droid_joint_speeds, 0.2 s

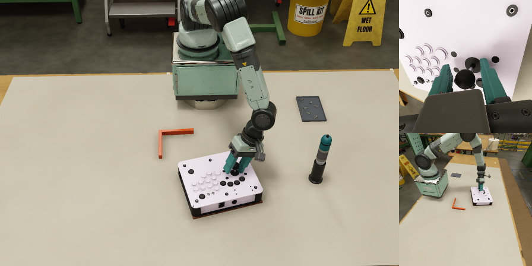R joints -11 55 16 102 -60 42 -129, 476 77 80, 13 -36 -92, -34 86 -39, 44. Camera 1419 -57 1168, -71 2 -70, 2 100 0

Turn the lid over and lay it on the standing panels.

[0.00, -0.02, 0.01, 0.01, 0.01, 0.01, -0.01, 0.54]
